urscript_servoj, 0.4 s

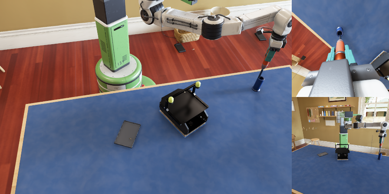R joints -1 98 -89 67 96 -93 41, 911 316 1006, 2 0 -100, 48 -88 1, 30. Torso joints 347. Base. Camera 1205 -844 1819, -49 44 -75, 67 74 0
servoj([-0.0231, 1.7109, -1.5541, 1.1760, 1.6783, -1.6301, 0.7082])
rq_move(174)
set_torso([0.347])
set_base([0.000, 0.000, 0.0000])

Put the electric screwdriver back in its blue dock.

servoj([-0.0245, 1.7146, -1.5543, 1.1750, 1.6762, -1.6406, 0.7091])
rq_move(254)
set_torso([0.345])
set_base([0.000, 0.000, 0.0001])
